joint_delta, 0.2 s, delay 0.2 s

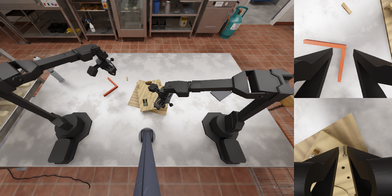R joints 71 13 105 0 62 -158, 189 -101 821, 0 0 -100, -75 67 0, 12. L joints 34 5 100 1 65 -6, 397 241 904, 14 -11 -99, -64 -77 -1, 30. Head 0 60. Camera -93 0 1412, 50 0 -87, 0 -100 0

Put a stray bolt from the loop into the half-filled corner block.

R502509508500483501500
